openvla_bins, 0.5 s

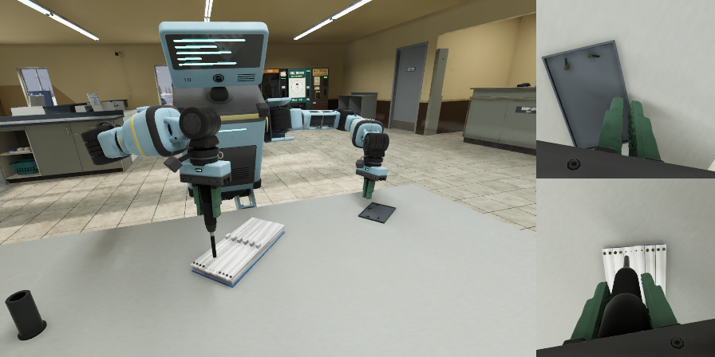R -143 78 631, 2 96 27, -93 -8 35, 34. L 388 66 1025, -6 96 26, -41 -26 87, 8. Base. Camera 474, -4 -95 -32

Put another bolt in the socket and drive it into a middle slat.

128 128 128 128 128 127 1 176 135 157 136 110 104 23 128 128 128
